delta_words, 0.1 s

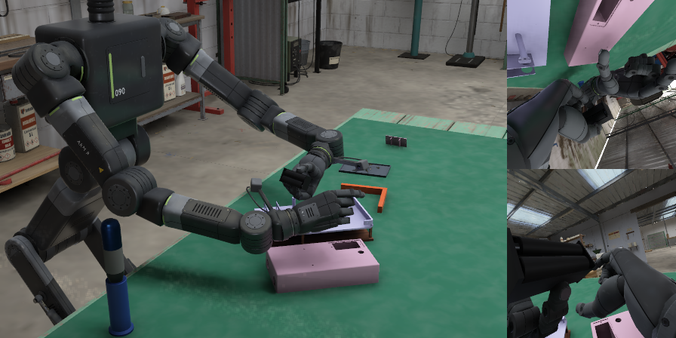R 198 573 1239, 69 28 66, 65 -63 -42, 47, tips 15 4 124, 15 89 125, 6 43 74, -10 40 66, -21 39 60. L 92 525 1259, -37 -45 -82, 35 -88 32, 15, tips 14 -26 124, 15 -67 126, 7 -45 63, -10 -43 56, -22 -41 51. Base. Camera 719, 0 37 93, 100 1 0

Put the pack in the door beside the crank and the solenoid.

R right 2 up 4 near 5 cw 2 tipright 3 close 1t500500500i500500500m500500500r500500500l500500500 L left 1 down 1 near 2 tipaway 3 cw 1 tipleft 5 close 14t502486497i503515496m500500500r500500500l500500500 B500500500
